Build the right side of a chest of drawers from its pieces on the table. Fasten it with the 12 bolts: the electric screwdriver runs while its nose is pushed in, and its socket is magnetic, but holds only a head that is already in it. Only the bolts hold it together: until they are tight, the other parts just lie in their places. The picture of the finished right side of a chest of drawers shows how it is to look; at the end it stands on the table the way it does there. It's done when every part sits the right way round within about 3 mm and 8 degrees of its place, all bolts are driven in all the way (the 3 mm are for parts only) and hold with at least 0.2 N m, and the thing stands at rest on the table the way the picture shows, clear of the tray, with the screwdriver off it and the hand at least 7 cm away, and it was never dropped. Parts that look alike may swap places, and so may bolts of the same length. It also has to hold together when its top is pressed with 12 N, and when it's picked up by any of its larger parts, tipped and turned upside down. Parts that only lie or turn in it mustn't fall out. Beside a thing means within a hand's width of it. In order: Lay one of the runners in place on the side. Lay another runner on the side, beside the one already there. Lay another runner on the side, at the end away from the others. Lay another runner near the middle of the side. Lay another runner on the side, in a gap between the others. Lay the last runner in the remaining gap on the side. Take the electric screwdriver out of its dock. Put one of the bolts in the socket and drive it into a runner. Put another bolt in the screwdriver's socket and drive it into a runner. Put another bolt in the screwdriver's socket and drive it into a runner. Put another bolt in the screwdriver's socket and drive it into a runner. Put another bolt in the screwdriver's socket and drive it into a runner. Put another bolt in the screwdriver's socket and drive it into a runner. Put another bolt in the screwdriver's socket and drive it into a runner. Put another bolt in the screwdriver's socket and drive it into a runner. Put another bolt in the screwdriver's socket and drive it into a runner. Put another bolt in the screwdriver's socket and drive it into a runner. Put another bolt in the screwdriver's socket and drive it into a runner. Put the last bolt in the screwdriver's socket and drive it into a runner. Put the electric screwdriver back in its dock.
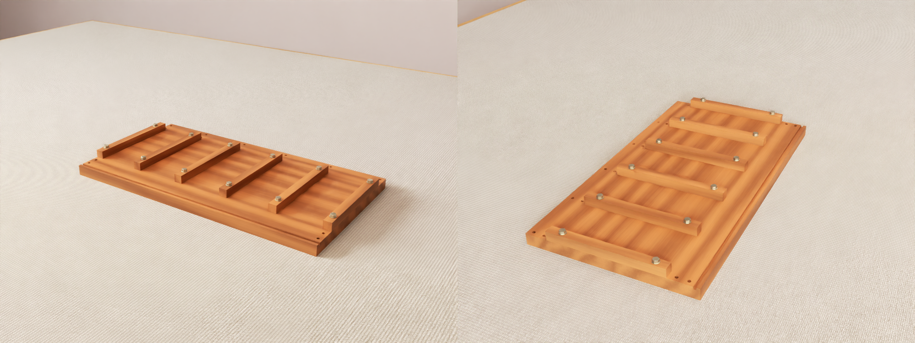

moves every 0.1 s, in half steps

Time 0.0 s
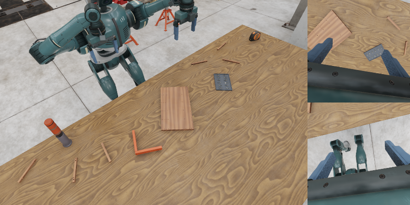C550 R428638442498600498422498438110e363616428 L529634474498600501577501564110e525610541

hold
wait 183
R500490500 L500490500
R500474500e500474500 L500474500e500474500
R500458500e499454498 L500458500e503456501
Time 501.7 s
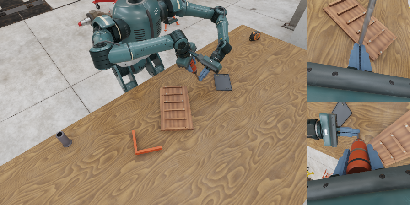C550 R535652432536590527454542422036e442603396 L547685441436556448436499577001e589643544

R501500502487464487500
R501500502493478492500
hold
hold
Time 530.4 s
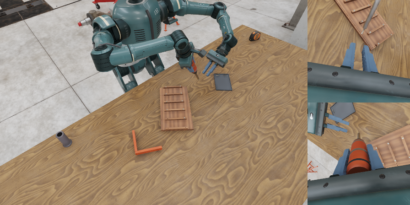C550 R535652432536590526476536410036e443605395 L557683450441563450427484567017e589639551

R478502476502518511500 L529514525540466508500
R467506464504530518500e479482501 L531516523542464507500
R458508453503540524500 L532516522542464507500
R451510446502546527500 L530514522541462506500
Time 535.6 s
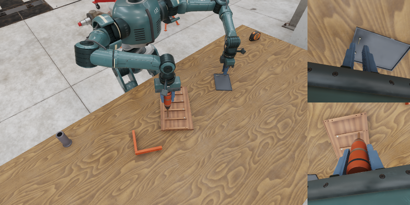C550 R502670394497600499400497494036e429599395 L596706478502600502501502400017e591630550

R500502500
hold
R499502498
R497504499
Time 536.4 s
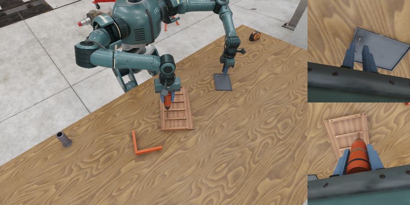C550 R502671394497600499400497494036e429599395 L596706478502600502501502400017e591630550

hold
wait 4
R499498498
hold
hold
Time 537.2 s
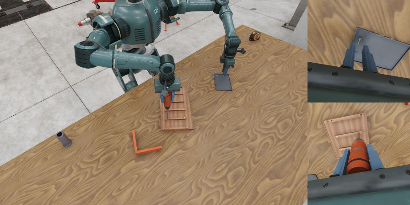C550 R502671394497600499400497494036e428599395 L596706478502600502501502400017e591630550

hold
hold
R499500503
hold
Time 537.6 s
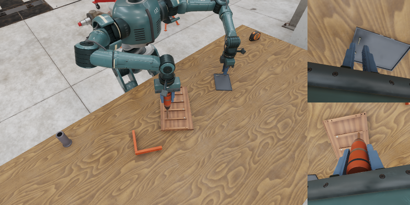C550 R502671394497600499400497494036e428599394 L596706478502600502501502400017e591630550

R500500500
R502500499
R502502499
R500504500
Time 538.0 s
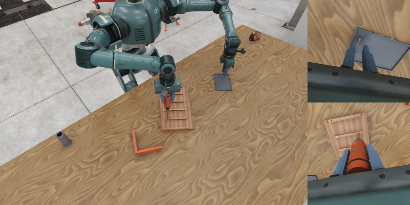C550 R502671394497600499400497494036e429599394 L596706478502600502501502400017e591630550

R500504500
R500502500
R500502500
hold
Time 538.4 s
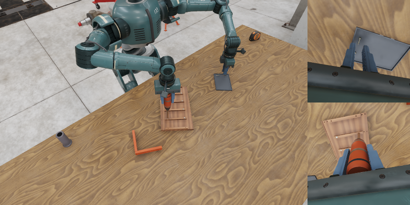C550 R502673394497600499400497494036e429600394 L596706478502600502501502400017e591630550

hold
R500498500
R500500500
hold
R500500500
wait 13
R500502500
R500504500
R500506500
R500510500
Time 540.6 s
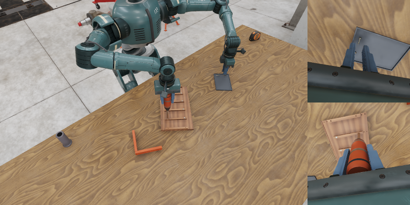C550 R502673394497600499400497494036e429600394 L596706478502600502501502400017e591630550

R498510501 L500500500500500500497
R500510500 L502502499500500500507
L504506500500502500500
L504512500
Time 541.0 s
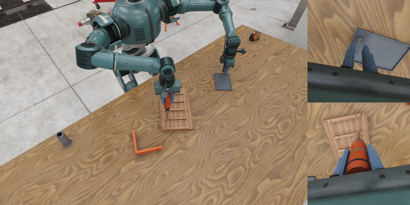C550 R502674394497600499400497494036e429601394 L596707478502600501500501400016e591630550

R499508498 L504516500500504500500
L506518499
L507518500500502500500
R500510500 L504516500500502500500
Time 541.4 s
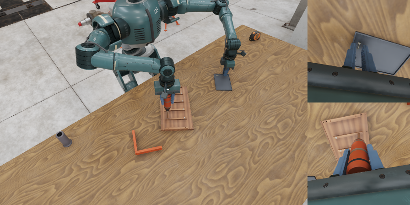C550 R502674394497600499400497494036e429601394 L597711478502600501498501400014e591631549

L502512499
L499508498
hold
R500510500 L500504500
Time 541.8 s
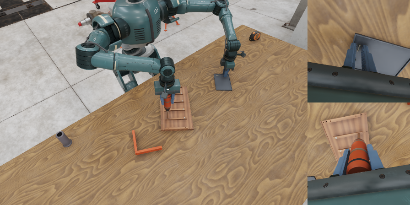C550 R502674394497600499400497494036e429601394 L597712478502600501498501400014e591632548

L500504500500500500494
hold
hold
R500510500 L499504494498500501497
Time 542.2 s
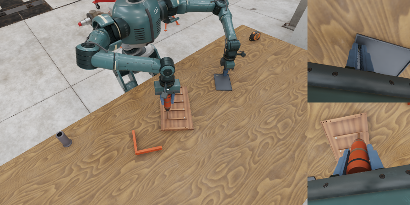C550 R502674394497600499400497494036e429601394 L597712479503600502498502400007e591632549

hold
hold
L499504494498500501509
hold
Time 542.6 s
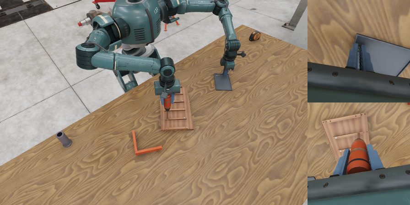C550 R502674394497600499400497494036e429601394 L597712479502600502498502400006e591632549

hold
R501508497 L499502494
L499502491
L498502489
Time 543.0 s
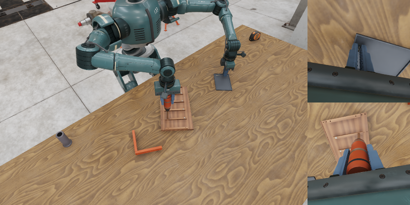C550 R502675394497600499400497494036e429601394 L597712478502600502498502400007e591632548

R500508500 L498502489
L498502492
R500510500 L499502494500500500515
L501502497500500500504
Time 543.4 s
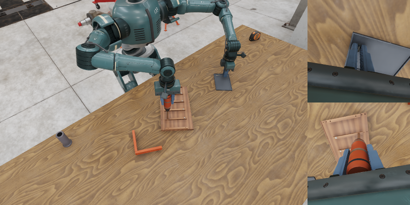C550 R502675394497600499400497494036e429601394 L597712476502600501498502400013e591632547

hold
hold
hold
hold
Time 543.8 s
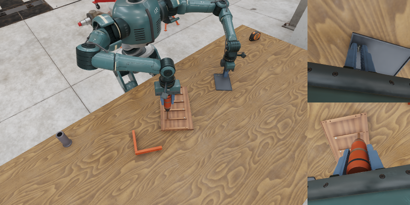C550 R502675394497600499400497494036e429601394 L597712476502600501498501400011e591632547

hold
R500508500 L497500499
L495502499
R500510500 L495504499
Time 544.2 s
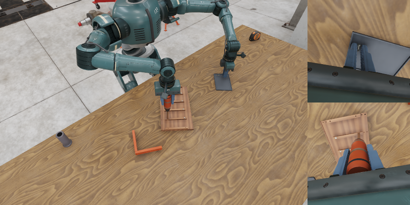C550 R502675394497600499400497494036e429601394 L597712476502600501498501400011e591632547

L493506500
L493504500
L495502499
R500510500
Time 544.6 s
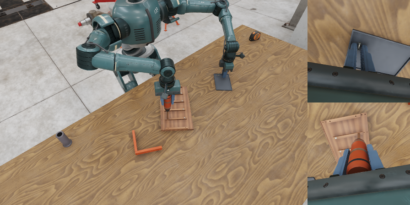C550 R502675394497600499400497493036e429601394 L595713476502600501498501400011e591632547

hold
L500502500500500500490
R501508502
hold
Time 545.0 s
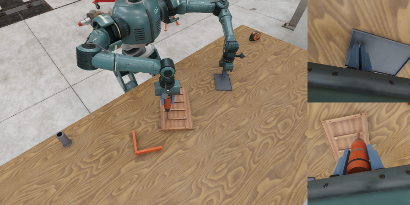C550 R502675394497600499400497494036e429601394 L595713476502600501498501400003e591632547

hold
hold
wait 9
R502506499
R499502498502500496500 L502498499
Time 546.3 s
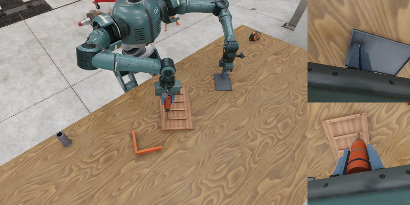C550 R502675394497600499400497494036e429601394 L595713476502600501498501400002e591632547

R495498496504500495500 L502490499
R490498492505500490500 L499474498500502500500
R486500488511500484500 L496462498498506501500
R481500484515500479500 L490458495496514505500
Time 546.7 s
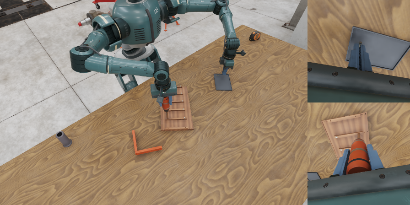C550 R499675392505600506400506494036e423603393 L595707476502600500495500400002e591631549

R476502484517500478500 L484464489494526509500
R475502482518500475500 L476474484490536511500
R474504481518500475500 L470486481486546511500
R476504480517500478500 L468492478481552511500
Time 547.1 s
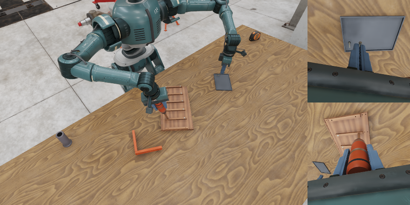C550 R494676388523596519403524496036e409610394 L589702472493599492466490407002e591629550

R480500482515500482500 L467492476479554512500
R484488486511500487500 L466492474478552511500
R489474493 L465492472477552509500e501500497
R499460503503500498500e495484503 L463492473475552508500
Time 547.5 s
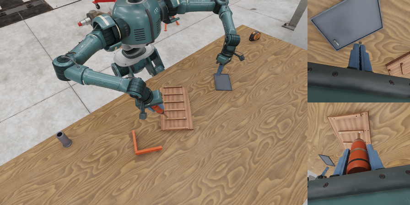C550 R491674385530592525405532497036e402613395 L582700467482597483437475426002e591630550

R515450517 L466492474473552505500
R532448534 L467492476472550503500
R548450553501500497500 L464494480470552504500
R557454563 L465492477469550503500
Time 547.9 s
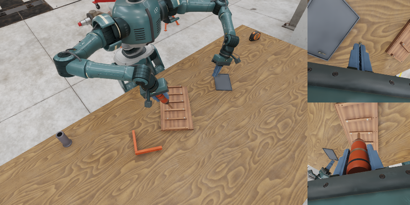C550 R499662394531591526406533498036e405608395 L574698462468590471415460467002e591632550

R561458570503500498500e545470496 L464494475468548501500
R562462572503500498500 L462492476465548500500
R562464572 L461492479462546500500
R562466572502500496500 L463490481463544497500
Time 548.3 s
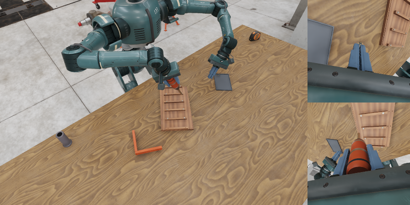C550 R512654410532591527406534498036e416602394 L565696456457582462410457510002e590635550

R565466575e561470505 L464490480463544497500
R565468573502500496500 L466488479460542496500
R567468567 L466488479457540495500
R559476558 L466488479456540494500
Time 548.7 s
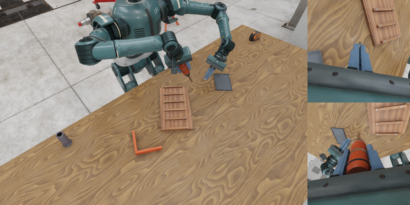C550 R526648425534590529406535499036e431596395 L558694451446571454418470549002e589639550

R550492552501500497500 L466488479455538492500
R537506538e541492510 L469490479458534493500
R525518522 L470492481463530492500
R518518510 L479494485470524493500
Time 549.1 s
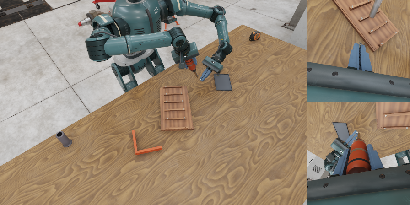C550 R534650433534589529407536499036e440595398 L551692447438560449432492573002e588644549

R509516504 L487496489479514496500
R505506501 L491498494487508498500
hold
R500498500
